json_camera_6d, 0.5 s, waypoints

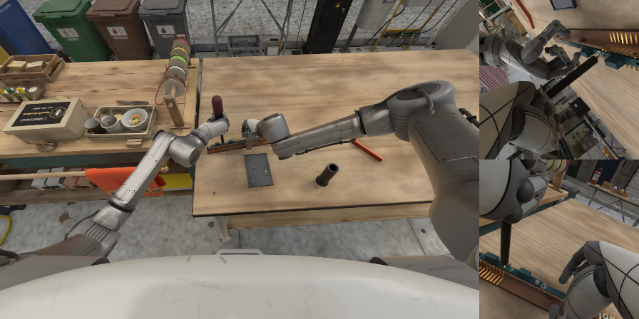R 21 -79 820, -26 55 79, -20 -83 51, 21, tips 15 25 122, 17 76 124, 6 47 80, -11 44 72. L -92 -181 744, -16 -79 60, -98 7 -17, 0, tips 23 -68 113, 22 -45 68, 6 -44 69, -11 -41 63. Base. Head 0 58. Camera 684, 0 -53 -85
{"right": {"position": [0.021, -0.079, 0.820], "rotation": [-0.946, 0.030, -0.324, -0.202, -0.834, 0.513], "gripper": 0.021, "thumb": [0.015, 0.025, 0.122], "index": [0.017, 0.076, 0.124], "middle": [0.006, 0.047, 0.080], "ring": [-0.011, 0.044, 0.072]}, "left": {"position": [-0.092, -0.181, 0.744], "rotation": [-0.090, 0.612, 0.786, -0.984, 0.068, -0.166], "gripper": 0.000, "thumb": [0.023, -0.068, 0.113], "index": [0.022, -0.045, 0.068], "middle": [0.006, -0.044, 0.069], "ring": [-0.011, -0.041, 0.063]}, "base": [0.000, 0.000, 0.000], "head": [0.000, 1.013]}

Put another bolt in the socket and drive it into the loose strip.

{"right": {"position": [0.021, -0.079, 0.820], "rotation": [-0.943, 0.037, -0.331, -0.212, -0.832, 0.512], "gripper": 0.021, "thumb": [0.016, 0.025, 0.122], "index": [0.017, 0.076, 0.124], "middle": [0.006, 0.047, 0.080], "ring": [-0.011, 0.044, 0.072]}, "left": {"position": [-0.092, -0.182, 0.743], "rotation": [-0.095, 0.612, 0.785, -0.983, 0.066, -0.170], "gripper": 0.000, "thumb": [0.024, -0.071, 0.111], "index": [0.022, -0.044, 0.068], "middle": [0.006, -0.047, 0.067], "ring": [-0.011, -0.043, 0.062]}, "base": [0.000, 0.000, 0.000], "head": [0.005, 1.012]}
